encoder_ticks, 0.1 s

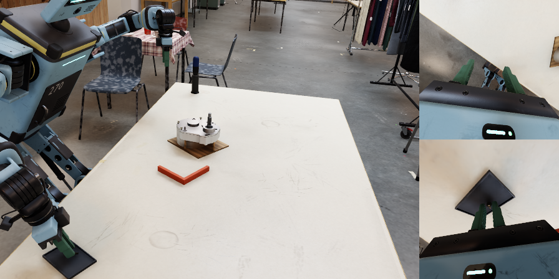R joints 105 77 -90 55 -64 63 120, 501 -675 785, 32 19 -93, -50 87 1, 15. L joints 151 73 -102 115 -75 101 67, 429 380 999, 0 0 -100, 42 -91 0, 64. Torso joints 352. Base. Camera 945 -1301 1446, -15 89 -44, 98 19 5
3243,2928,1019,2674,1321,2764,3412,15,3763,2874,884,3352,1192,3197,2810,64,352,0,0,2048

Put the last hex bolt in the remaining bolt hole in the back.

3237,2921,1019,2667,1325,2759,3409,14,3763,2874,884,3351,1192,3197,2810,64,352,0,0,2048
